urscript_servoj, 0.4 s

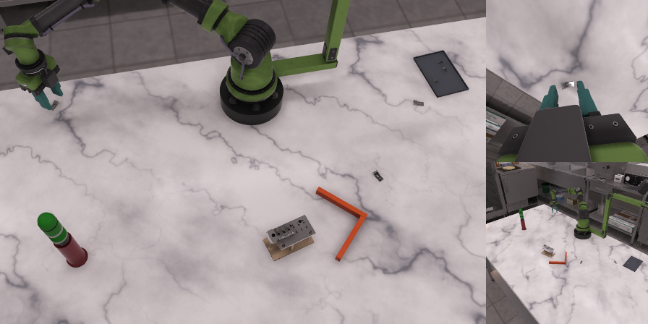R joints -48 -69 -113 72 -89 91 -148, -83 -525 38, 0 0 -100, 80 -60 0, 39. Camera 816 -187 1096, -49 10 -86, 20 98 0
servoj([-0.8377, -1.2044, -1.9767, 1.2621, -1.5497, 1.5829, -2.5768])
rq_move(149)

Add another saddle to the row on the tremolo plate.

servoj([-0.8703, -1.2563, -2.0063, 1.1832, -1.5603, 1.5665, -2.6116])
